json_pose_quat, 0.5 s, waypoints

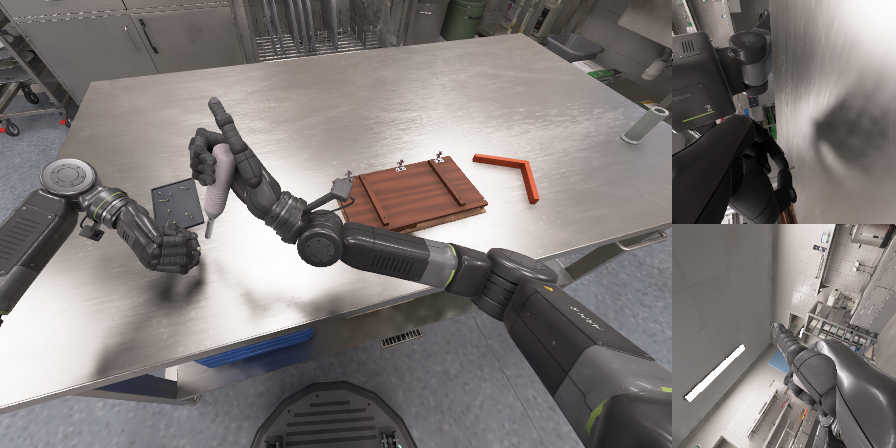R 429 174 263, -29 82 50, 95 21 21, 0, tips 66 95 79, 22 44 79, 5 42 77, -11 38 73, -29 46 76. L 434 228 28, 20 -79 -57, 97 25 -1, 0, tips 18 -38 106, 19 -51 108, 7 -44 67, -10 -41 60, -21 -40 54. Base. Camera 157 -3 490, 58 -5 -81, -6 -100 1
{"right": {"position": [0.429, 0.174, 0.263], "rotation": [0.641, -0.238, -0.442, -0.581], "gripper": 0.000, "thumb": [0.066, 0.095, 0.079], "index": [0.022, 0.044, 0.079], "middle": [0.005, 0.042, 0.077], "ring": [-0.011, 0.038, 0.073], "little": [-0.029, 0.046, 0.076]}, "left": {"position": [0.434, 0.228, 0.028], "rotation": [0.364, 0.540, 0.703, -0.286], "gripper": 0.000, "thumb": [0.018, -0.038, 0.106], "index": [0.019, -0.051, 0.108], "middle": [0.007, -0.044, 0.067], "ring": [-0.010, -0.041, 0.060], "little": [-0.021, -0.040, 0.054]}, "base": [0.000, 0.000, 0.000]}

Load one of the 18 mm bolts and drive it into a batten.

{"right": {"position": [0.419, 0.182, 0.259], "rotation": [0.632, -0.248, -0.426, -0.599], "thumb": [0.064, 0.096, 0.080], "index": [0.022, 0.044, 0.073], "middle": [0.005, 0.042, 0.071], "ring": [-0.011, 0.039, 0.069], "little": [-0.029, 0.046, 0.074]}, "left": {"thumb": [0.018, -0.040, 0.106], "index": [0.020, -0.047, 0.105], "middle": [0.007, -0.044, 0.068], "ring": [-0.010, -0.042, 0.060]}}
